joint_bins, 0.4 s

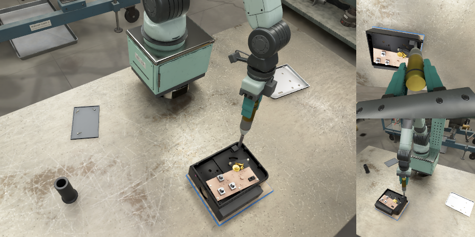R joints 0 20 5 124 -6 28 -5, 410 -1 248, 15 -1 -99, -26 96 -5, 33. Camera 662 -489 829, -46 40 -80, 57 82 8

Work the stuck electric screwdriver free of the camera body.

122 133 125 114 125 147 135 0
